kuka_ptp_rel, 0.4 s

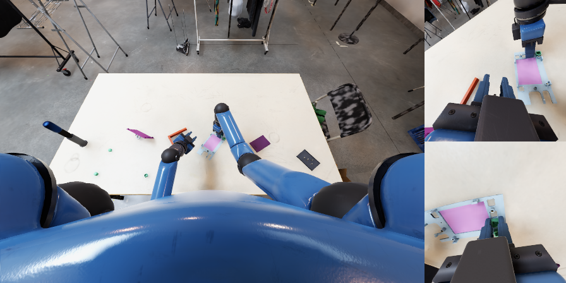R joints -19 26 66 1 -97 -32, 543 -52 21, -10 -2 -100, 78 -62 -6, 16. L joints -9 -20 121 13 -47 -48, 479 115 121, 76 -29 -58, -58 -69 -43, 27. Torso joints 676. Base. Head 0 63. Camera 94 0 821, 45 0 -89, 0 -100 0

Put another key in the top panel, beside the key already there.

R: PTP_REL {A1 -0.28, A2 -3.92, A3 5.95, A4 -0.60, A5 3.06, A6 0.24}
R: GRIP(0.1)
L: PTP_REL {A1 0.14, A2 0.14, A3 -0.18, A4 0.17, A5 -0.04, A6 -0.17}
